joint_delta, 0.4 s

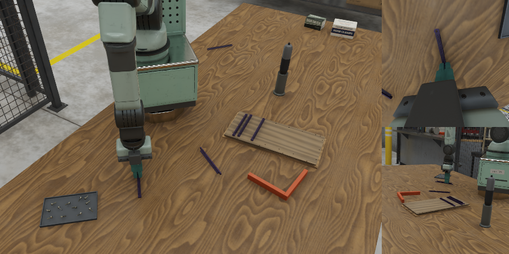R joints 15 54 0 129 -9 -2 -1, 329 -121 19, 0 0 -100, -9 -100 0, 3. Camera 1068 -148 809, -74 19 -65, 24 97 1

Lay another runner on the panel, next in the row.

R476457508508479535479497
